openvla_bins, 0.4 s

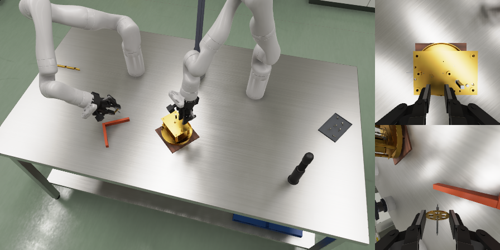R -355 -76 1453, 61 21 76, -72 55 42, 40. L -20 -31 1363, -16 64 75, -56 -68 47, 24. Camera 1235, -1 -56 -83

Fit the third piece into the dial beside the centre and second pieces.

162 148 112 175 141 158 92 128 128 128 128 128 128 72
